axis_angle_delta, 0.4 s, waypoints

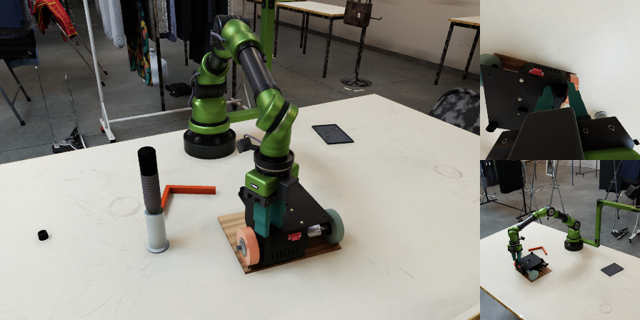R 538 -112 110, 0 0 -100, 31 -95 0, 30. Camera 999 -427 557, -77 42 -49, 47 88 2

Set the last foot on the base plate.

position: -0.3 -0.8 2.3; rotation: -0.03 -0.01 -1.00 1.0
